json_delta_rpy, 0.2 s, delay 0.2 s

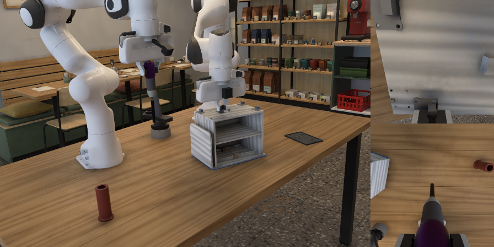R 419 -360 1176, 0 0 -100, 1 -100 0, 36. L 459 -60 992, 0 0 -100, 31 95 0, 7. Camera 1325 -1063 1343, -70 65 -30, 69 72 -6

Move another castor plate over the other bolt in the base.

{"right": {"grip": 0.33}, "left": {"position": {"x": -2.8, "y": -7.9, "z": 0.1}, "grip": 0.00}}
